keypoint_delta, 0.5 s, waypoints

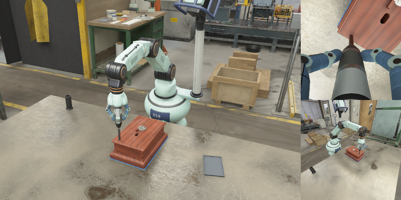R -143 669 1110, 0 100 3, 92 1 -39, 29, tips 0 -23 145, 20 14 145, -18 9 143. Base. Camera 907, 1 45 89, 100 -2 0

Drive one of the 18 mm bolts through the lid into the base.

R500508499513500496487500508t500517492i478483486m519490489 B500499500
